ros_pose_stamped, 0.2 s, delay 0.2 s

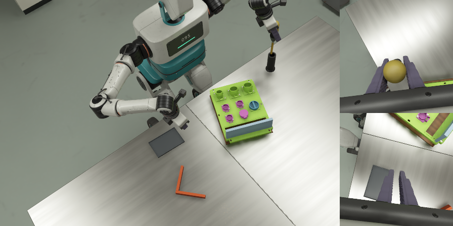R 434 -250 169, -5 24 -97, 100 8 -3, 14. L 383 337 261, 15 34 -93, 92 -40 0, 35. Base. Camera 1211 -631 1663, -49 21 -85, 58 80 -14
right_pose: {position: {x: 0.4338, y: -0.2500, z: 0.1694}, orientation: {x: -0.673, y: -0.730, z: -0.070, w: 0.100}}
right_gripper: {position: 0.0138}
left_pose: {position: {x: 0.3828, y: 0.3372, z: 0.2606}, orientation: {x: -0.820, y: -0.540, z: -0.157, w: 0.103}}
left_gripper: {position: 0.0347}
base: {forward: 0.0000, left: 0.0000, turn_left: 0.000}

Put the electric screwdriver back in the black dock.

right_pose: {position: {x: 0.4339, y: -0.2500, z: 0.1696}, orientation: {x: -0.673, y: -0.730, z: -0.070, w: 0.099}}
left_pose: {position: {x: 0.3783, y: 0.3499, z: 0.2514}, orientation: {x: -0.810, y: -0.553, z: -0.160, w: 0.111}}
left_gripper: {position: 0.0237}
base: {forward: 0.0000, left: 0.0001, turn_left: 0.000}
